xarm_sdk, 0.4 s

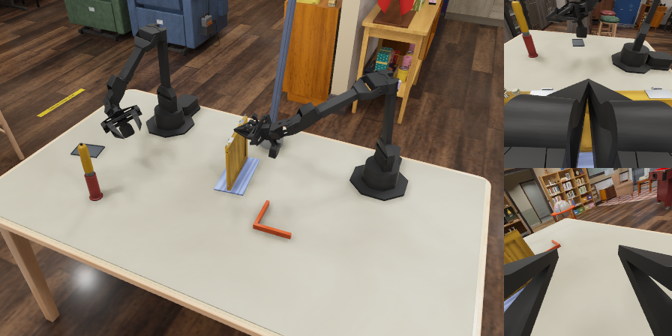R 420 -375 957, 52 84 -13, 81 -54 -24, 60. L 271 -22 978, 6 -95 -31, -100 -6 0, 0. Camera 1441 582 1843, -71 -33 -62, -43 90 0
right.set_servo_cartesian([419.5, -374.7, 957.1, -118.7, -74.1, -4.0])
right.set_gripper_position(772)
left.set_servo_cartesian([271.2, -22.0, 977.8, 179.8, -71.8, -86.2])
left.set_gripper_position(0)

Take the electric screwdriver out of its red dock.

right.set_servo_cartesian([472.9, -441.6, 939.5, -138.7, -76.7, 5.7])
right.set_gripper_position(836)
left.set_servo_cartesian([271.2, -22.0, 977.8, 179.6, -71.8, -86.1])
